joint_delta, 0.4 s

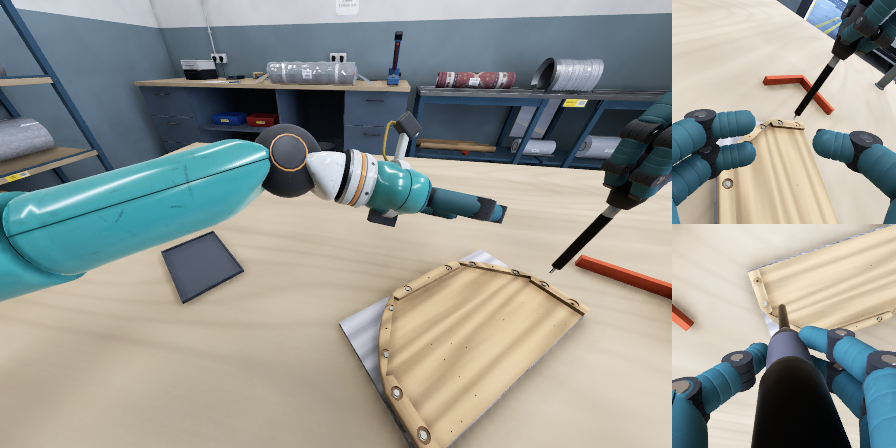R joints 89 71 -83 98 105 -75 -73, 466 -248 199, -4 14 -99, -45 88 14, 19, tips 0 -18 145, 12 18 147, -12 18 146. L joints 41 27 -44 97 78 -32 78, 466 -103 143, 27 -92 -30, -84 -38 39, 36, tips 0 27 130, 12 -26 131, -12 -26 131. Torso joints 485. Base. Head 12 36. Camera 194 18 297, 79 16 -59, 20 -98 0

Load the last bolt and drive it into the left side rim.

R478516481524455503483485t500530484i500472487m500479491 L449366501617046425684516t500509504i500488507m500488507 B500500500 E500500
